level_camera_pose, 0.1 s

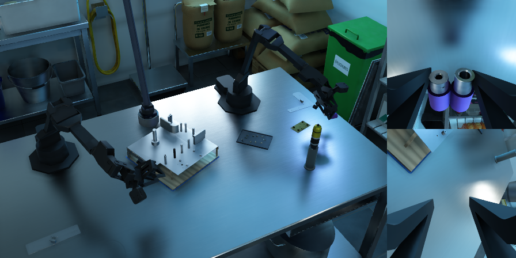R -141 1151 1147, 69 61 38, 68 -72 -8, 36. L 604 1234 1630, 32 94 10, -29 0 96, 41. Camera 1308, -1 63 78, 100 1 0
R465788537569561538568428492036 L651808658532594510471500596041

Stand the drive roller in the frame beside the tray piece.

R473785543573559535561421507036 L651801652531595508477499597036
